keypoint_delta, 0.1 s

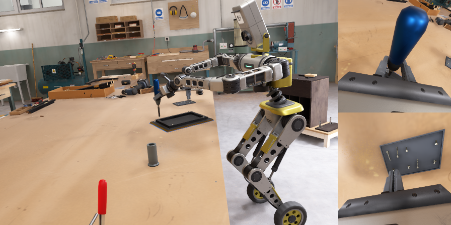R 107 490 2209, 0 100 0, -92 1 -39, 2. L -98 365 1724, -67 52 53, 62 0 78, 34. Base. Camera 521, -2 26 97, 100 8 0

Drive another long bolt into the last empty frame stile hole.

R501478500505500502497500498 L501503499493500493506500508 B500500500
